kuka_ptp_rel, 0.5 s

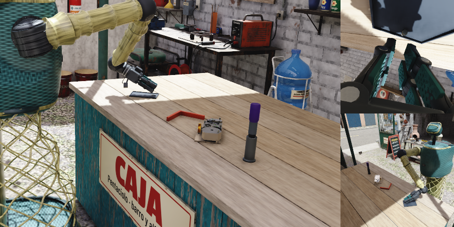R joints 106 -15 52 97 -122 -91 143, 699 224 52, 80 -33 -50, 38 93 0, 17. Torso joints 587. Base. Camera -15 -1999 643, 33 89 -30, 94 -33 6

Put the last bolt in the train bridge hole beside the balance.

PTP_REL {A1 -2.88, A2 0.98, A3 0.87, A4 -0.71, A5 -2.61, A6 -1.74, A7 -0.86}
